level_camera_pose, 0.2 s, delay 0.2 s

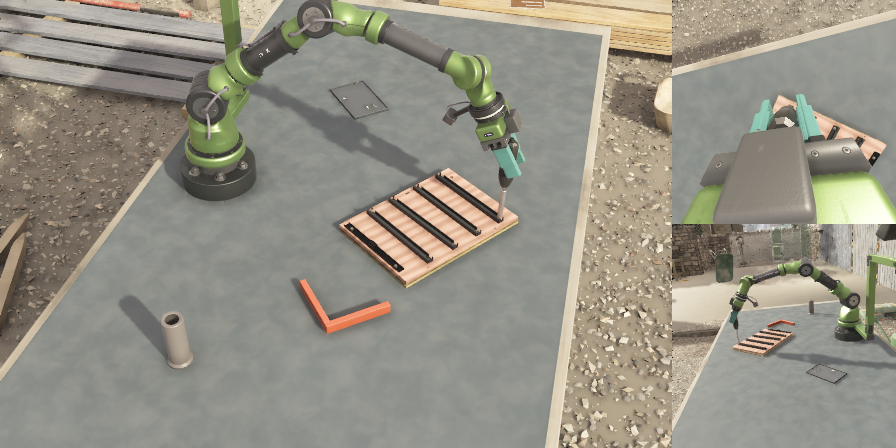R 334 1035 1344, 45 88 -14, -32 1 -95, 34. Camera 1203, -1 66 75, 100 2 0
R584759586545588486468501405034

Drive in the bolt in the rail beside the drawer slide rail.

R584757586545588485468501405000
